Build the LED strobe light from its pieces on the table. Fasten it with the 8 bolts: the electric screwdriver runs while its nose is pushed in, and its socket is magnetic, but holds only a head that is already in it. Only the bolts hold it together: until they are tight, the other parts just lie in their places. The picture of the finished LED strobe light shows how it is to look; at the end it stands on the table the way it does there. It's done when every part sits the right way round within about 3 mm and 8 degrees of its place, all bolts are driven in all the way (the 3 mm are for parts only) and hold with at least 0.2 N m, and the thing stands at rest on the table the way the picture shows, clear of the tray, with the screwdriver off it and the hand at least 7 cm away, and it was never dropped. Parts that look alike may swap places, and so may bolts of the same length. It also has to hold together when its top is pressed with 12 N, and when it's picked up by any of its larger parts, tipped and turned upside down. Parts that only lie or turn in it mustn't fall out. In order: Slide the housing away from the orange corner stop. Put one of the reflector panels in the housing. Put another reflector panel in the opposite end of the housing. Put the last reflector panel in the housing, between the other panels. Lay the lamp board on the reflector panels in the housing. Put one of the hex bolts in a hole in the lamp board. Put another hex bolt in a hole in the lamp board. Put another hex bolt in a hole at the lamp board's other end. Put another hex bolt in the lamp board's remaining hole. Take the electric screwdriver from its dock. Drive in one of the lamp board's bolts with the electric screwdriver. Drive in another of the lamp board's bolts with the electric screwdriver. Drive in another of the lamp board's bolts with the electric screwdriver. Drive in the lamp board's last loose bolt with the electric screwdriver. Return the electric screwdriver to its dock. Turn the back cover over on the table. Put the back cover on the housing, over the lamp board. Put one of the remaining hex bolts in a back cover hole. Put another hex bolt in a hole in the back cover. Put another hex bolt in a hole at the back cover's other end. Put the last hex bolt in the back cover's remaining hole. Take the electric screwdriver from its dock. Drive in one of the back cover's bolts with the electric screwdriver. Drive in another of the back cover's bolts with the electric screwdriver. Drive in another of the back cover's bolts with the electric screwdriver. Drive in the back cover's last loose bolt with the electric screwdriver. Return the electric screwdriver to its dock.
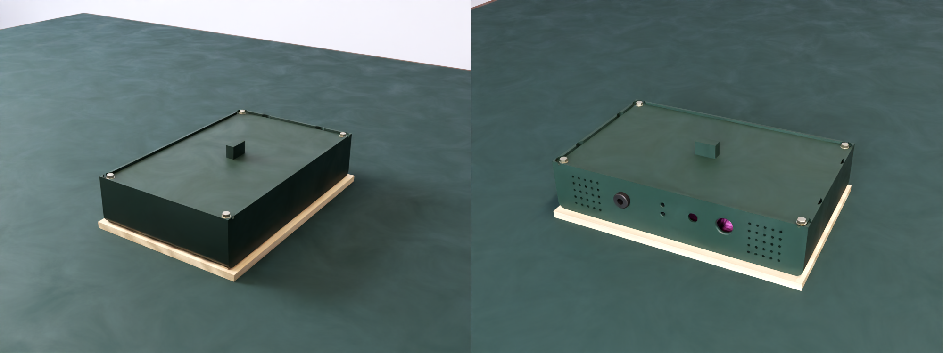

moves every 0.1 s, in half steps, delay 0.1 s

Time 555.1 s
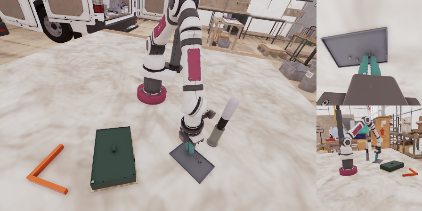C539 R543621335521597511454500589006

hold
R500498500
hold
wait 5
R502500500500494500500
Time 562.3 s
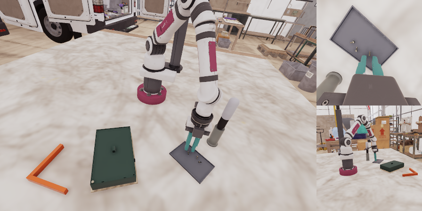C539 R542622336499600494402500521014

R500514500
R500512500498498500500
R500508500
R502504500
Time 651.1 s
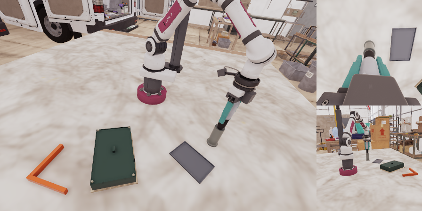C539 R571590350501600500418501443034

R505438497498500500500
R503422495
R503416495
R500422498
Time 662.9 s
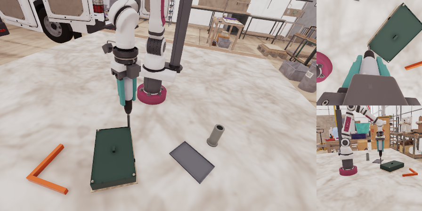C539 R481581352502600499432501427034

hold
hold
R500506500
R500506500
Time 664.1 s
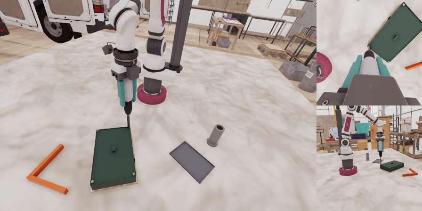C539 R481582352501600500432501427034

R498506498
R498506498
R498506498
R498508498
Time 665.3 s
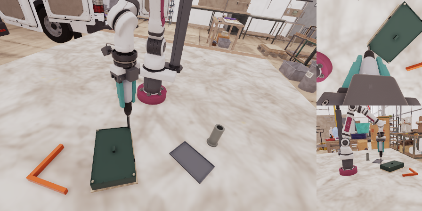C539 R480582351502600501432502427034

hold
hold
hold
hold
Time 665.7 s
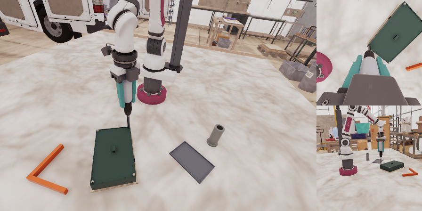C539 R480582351502600501432502427034

hold
hold
hold
hold
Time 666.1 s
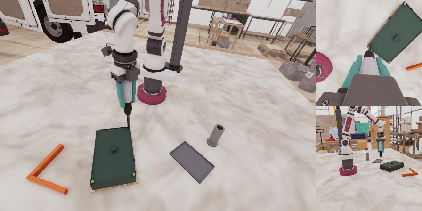C539 R480582351502600501432502427034

hold
hold
hold
hold
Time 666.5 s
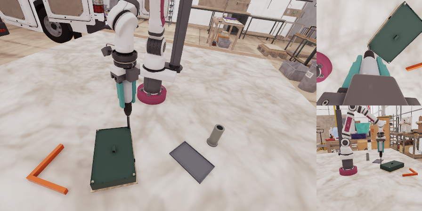C539 R480582351502600501433502426034

hold
hold
hold
hold
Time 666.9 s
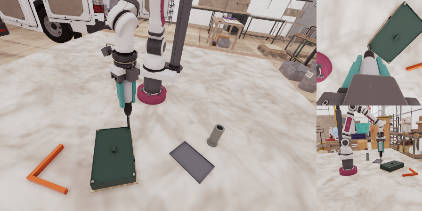C539 R480583351502600501432502427034

hold
hold
hold
hold
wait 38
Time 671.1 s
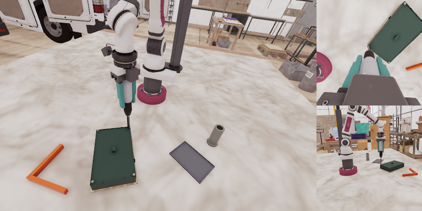C539 R480583351502600501432502427034

hold
hold
hold
hold
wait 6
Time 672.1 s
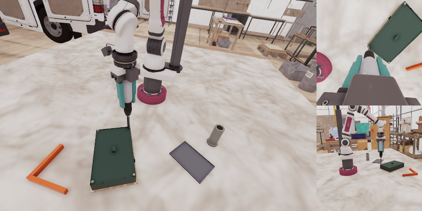C539 R480583351502600501432502427034

hold
hold
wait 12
R500500498
R500496500
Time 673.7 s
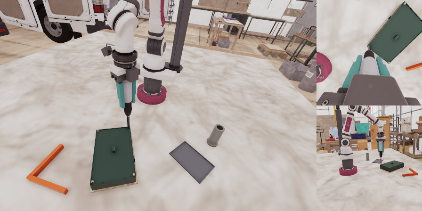C539 R480582351502600501432502427034

R500496500
R500498500
R503498497500500502500
R506500491503500505500
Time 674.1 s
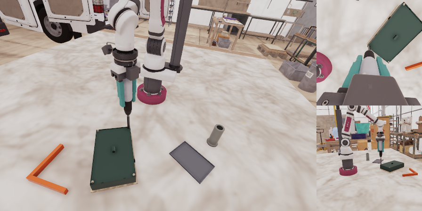C539 R481582352501600500432501427034

R513500488507498508500
R518500485508498510500
R518502483510500512500
R519502480512500513500
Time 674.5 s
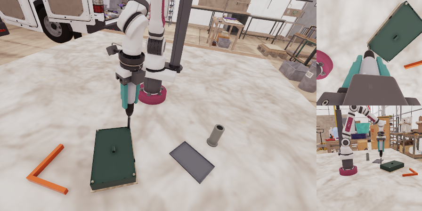C539 R483582349492599509433501426034

R521502480513500515500
R523504478513500517500
R523506480513500517500
R521506480513500517500
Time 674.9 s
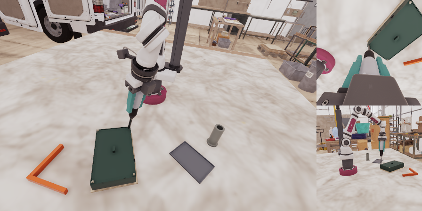C539 R487583346481596519432501427034

R516506483511500515500
R514506485510500512500
R508502490506500510500
R503500495505500507500
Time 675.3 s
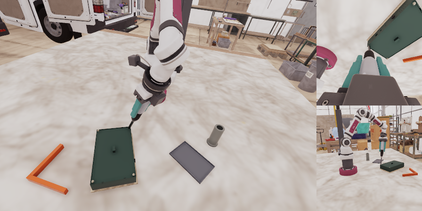C539 R491584342471591528432501427034

R503494497
R503490497
R503480497498500500500
R503474497497500497500
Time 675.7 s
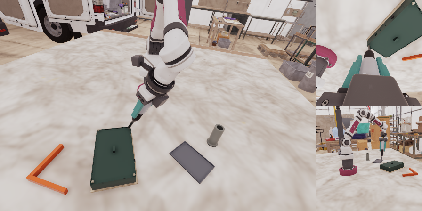C539 R491583342469591529432500427034

R500466498
R498464500498500498500
R498472502
hold
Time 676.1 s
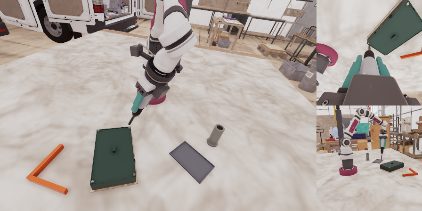C539 R491576341471592527432500427034

hold
hold
hold
hold
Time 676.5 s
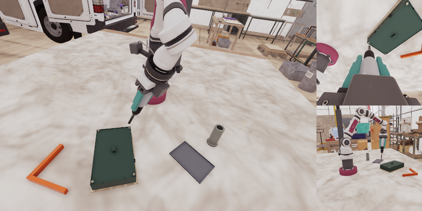C539 R491576341471592528432500427034

hold
hold
hold
R492494498498500498500
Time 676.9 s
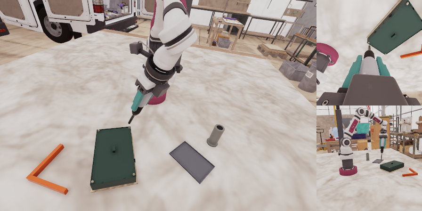C539 R491576341471592528432500427034

R480488498497502497500
R458482495495502495500
R438476492493502492500
R420476492492502490500
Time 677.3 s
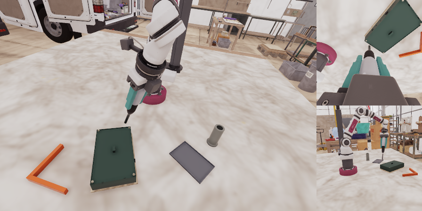C539 R485573341475593525431501428034

R409480494490500490500
R409486494490498492500
R418488492489498494500
R438492492491498494500
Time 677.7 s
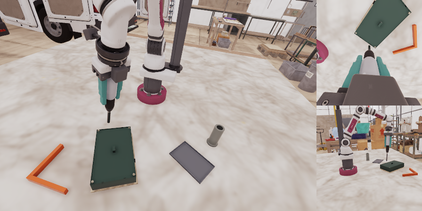C539 R467570339483597519431502428034

R460496495495498497500
R482498498
hold
hold
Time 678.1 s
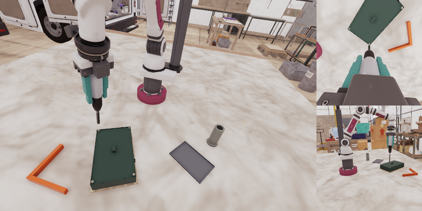C539 R460569338485598515432501427034

hold
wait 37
R498500500498500498500
R489502502497502493500
R478506507496502489500
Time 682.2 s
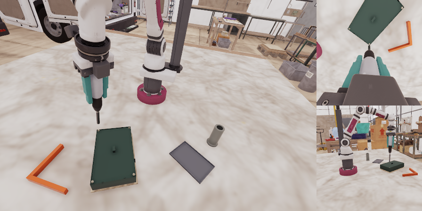C539 R460570338486598515432501427034

R467510511495502485500
R460514514494502480500
R460514514493502476500
R465516511491502475500
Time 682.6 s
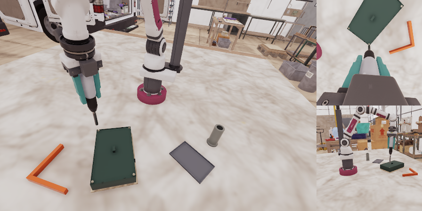C539 R453572341499599511431508428034

R471520510492500480500
R481524510495500485500
R490524508498500491500
R499522504
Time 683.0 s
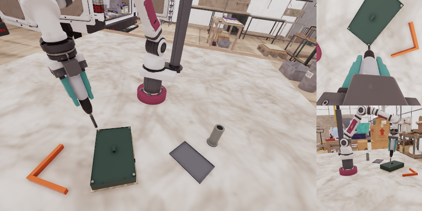C539 R448577343514599507432514428034

R502514500
R502508498
R500504498500498500500
R498502500
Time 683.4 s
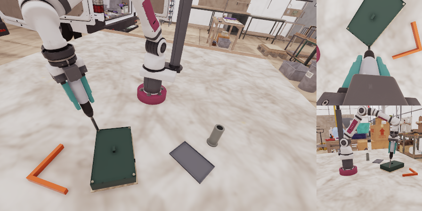C539 R448580343514599506432514428034

R500502502
R502502502
R504502501500500502500
R504502501
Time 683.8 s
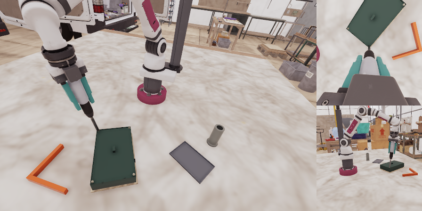C539 R448580343514599506433514427034

R504502501
R505502503
R509500504497500503500
R513500507497500505500
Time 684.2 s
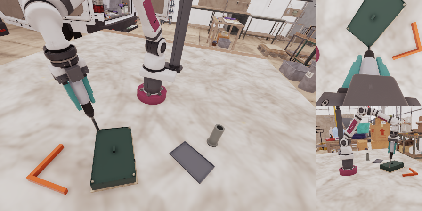C539 R449580343513599506433513427034

R515498507496500507500
R516498510496500507500
R517500508496500509500
R517500508496500509500
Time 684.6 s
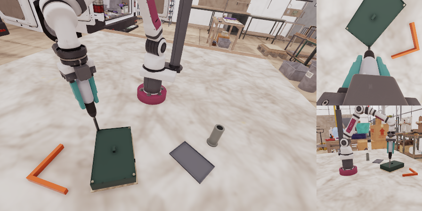C539 R451581345505600502432505427034

R513500505496500507500
R507502504495500505500
R500502500498500500500
R491502494501500494500
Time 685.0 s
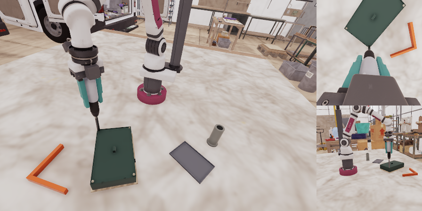C539 R454581346498600498432497427034

hold
R497502497500500498500
R498502500
hold
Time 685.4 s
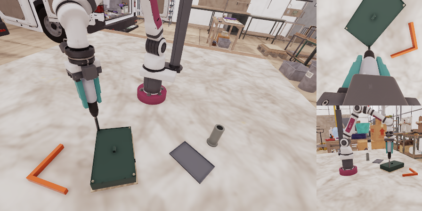C539 R453581345501600500432501427034

hold
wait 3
R500506500
R500508500
R500508500
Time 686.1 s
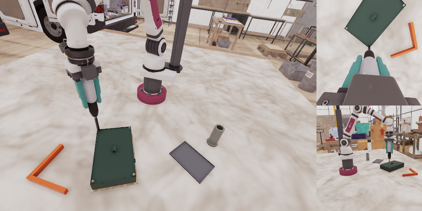C539 R453581345501600500432501427034

hold
hold
hold
R500506500
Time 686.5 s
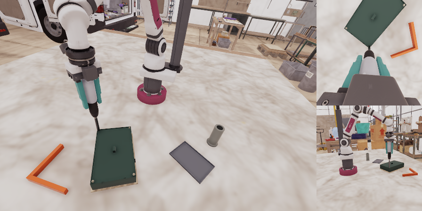C539 R453581345501600500432501427034

hold
R500506500
R500508500
hold
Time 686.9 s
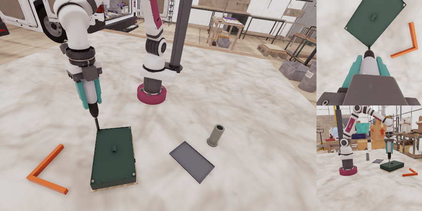C539 R453581345501600500432501427034

R500506500
hold
R500506498
hold
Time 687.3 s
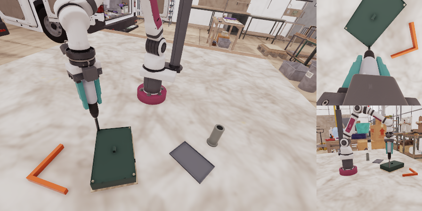C539 R453582345501600500432500427034

R500506498
R500508498
R503508497
hold
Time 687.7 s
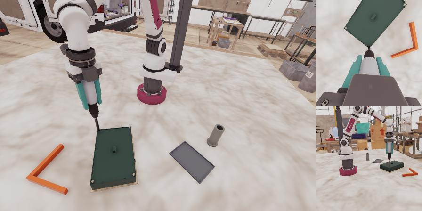C539 R453582345501600500432501427034

R502508498
R500508498
R501510496
hold
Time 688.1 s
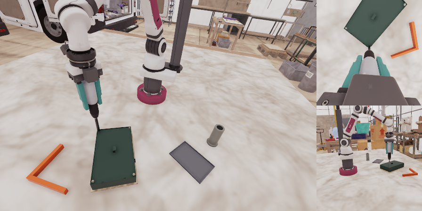C539 R453582345500600501432501427034

R503512497
hold
hold
hold
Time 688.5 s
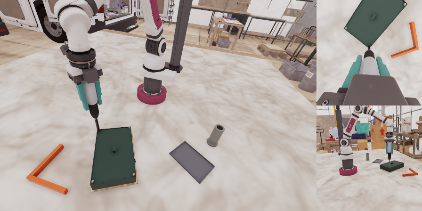C539 R453582345500600501432501427034

hold
hold
hold
hold
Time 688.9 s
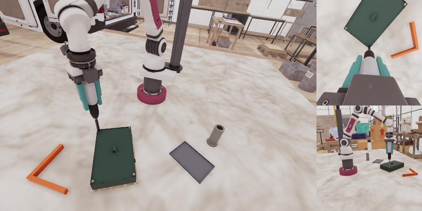C539 R453582345500600501432501427034

hold
hold
hold
hold
